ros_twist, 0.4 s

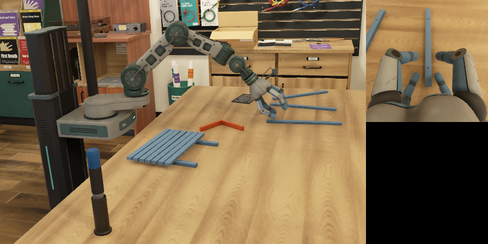R 823 170 822, 66 3 -75, -49 -74 -47, 63, tips 0 -41 158, 41 0 158, 0 41 158, -41 0 158. Base. Camera 994 -1666 1400, -30 90 -32, 95 30 -5

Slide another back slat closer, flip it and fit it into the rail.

twist: {linear: {x: -0.004, y: -0.002, z: -0.008}, angular: {x: 0.00, y: 0.00, z: 0.00}}
gripper: {position: 0.063}
thumb: {thumb_x: 0.000, thumb_y: 0.000, thumb_z: 0.000}
index: {index_x: 0.000, index_y: 0.000, index_z: 0.000}
middle: {middle_x: 0.000, middle_y: 0.000, middle_z: 0.000}
ring: {ring_x: 0.000, ring_y: 0.000, ring_z: 0.000}
cmd_vel: {linear: {x: 0.000, y: 0.000}, angular: {z: 0.000}}
